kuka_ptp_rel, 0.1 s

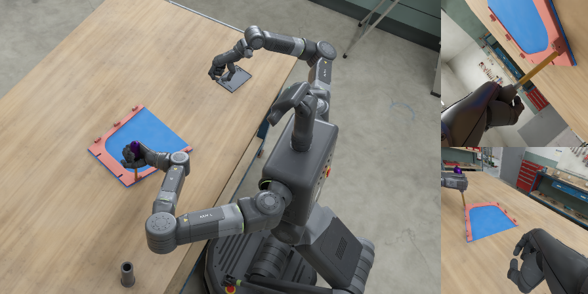R joints 82 78 -56 115 101 -66 22, 452 -274 193, -13 32 -94, 93 36 0, 0, tips 17 36 106, 19 58 108, 6 43 74, -10 40 66, -21 39 60. L joints 97 45 -104 120 0 -83 7, 597 229 157, 69 72 -11, -70 70 17, 0, tips 36 -63 103, 20 -36 71, 5 -35 71, -9 -30 66, -22 -29 65. Torso joints 184. Base. Camera 1 1030 1631, 17 -57 -80, -89 -44 12

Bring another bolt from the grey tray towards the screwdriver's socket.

R: PTP_REL {A1 -0.01, A2 0.09, A3 0.01, A4 0.08, A5 0.04, A6 0.04, A7 0.00}
L: PTP_REL {A1 0.13, A2 -0.01, A3 0.14, A4 0.10, A5 0.19, A6 -0.09, A7 -0.16}
